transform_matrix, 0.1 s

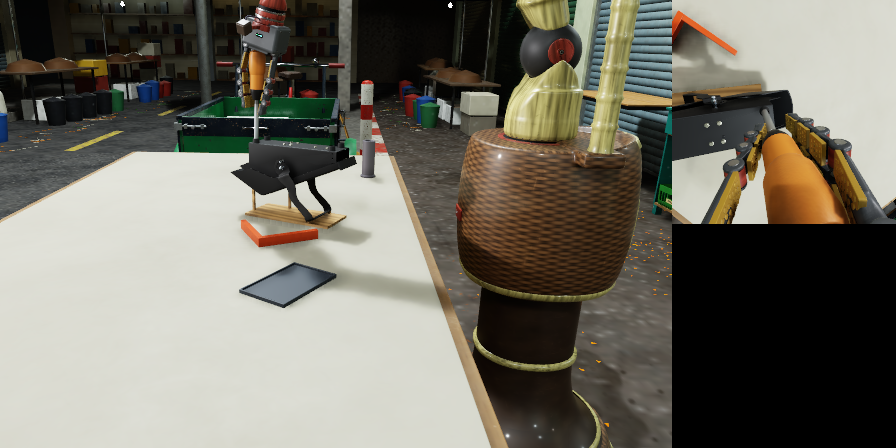R 686 4 265, 24 -12 -96, 86 -43 27, 42. Base. Camera 457 1288 400, 3 -95 -31, -100 -3 1
matrix: 0.444 0.863 0.240 0.686 0.896 -0.429 -0.116 0.004 0.003 0.267 -0.964 0.265; gripper: 0.042
base: 0.000 0.000 0.000

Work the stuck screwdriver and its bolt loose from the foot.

matrix: 0.421 0.877 0.231 0.684 0.907 -0.406 -0.111 0.013 -0.004 0.256 -0.967 0.254; gripper: 0.006
base: 0.000 0.000 -0.002
